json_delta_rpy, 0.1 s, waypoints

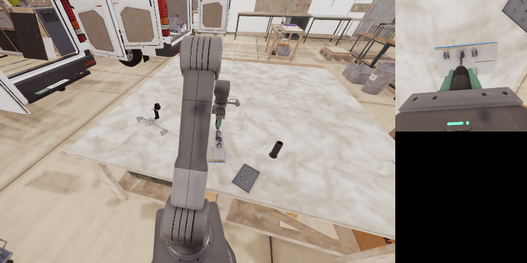R 573 -222 168, 0 0 -100, -98 18 0, 32. Base. Camera -86 -12 736, 73 -10 -68, -13 -99 0

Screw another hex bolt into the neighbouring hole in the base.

{"arm": {"position": {"x": 0.5, "y": -0.3, "z": 0.1}, "rotation": {"roll": 0.0, "pitch": -0.1, "yaw": 0.0}, "grip": 0.21}, "base": {"forward": 0.1, "left": 0.1, "turn_left": 0.0}}
